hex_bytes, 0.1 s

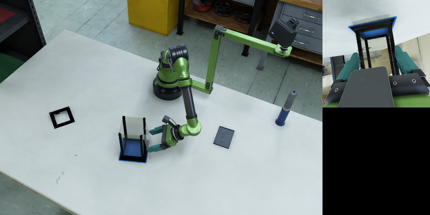R -29 1235 858, -82 56 9, -11 0 -99, 85. Camera 1326, 1 76 65, 100 -1 0

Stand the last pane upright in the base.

800800800800800800000
